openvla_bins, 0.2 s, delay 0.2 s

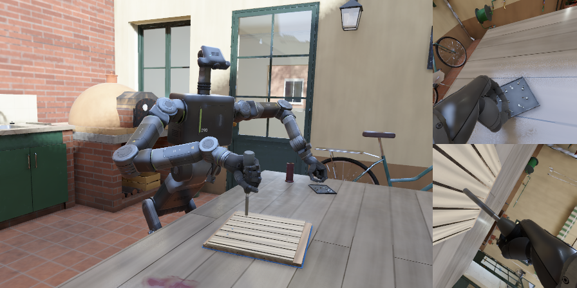R 112 130 971, 18 43 -88, 96 12 26, 0, tips 35 64 102, 20 36 70, 5 34 70, -9 30 67, -21 28 66. L 507 197 1615, -9 98 -15, -99 -10 -5, 0, tips 18 -39 106, 19 -51 108, 7 -45 63, -10 -43 56, -22 -42 51. Base. Camera 1198, 3 -99 -14

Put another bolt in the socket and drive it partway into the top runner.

153 130 147 150 132 126 0 127 129 128 128 128 128 128 128 128 128 128 128 128 128 128 111 126 98 118 138 154 0 128 128 128 128 128 128 128 128 128 128 128 128 128 128 128 128 128 128
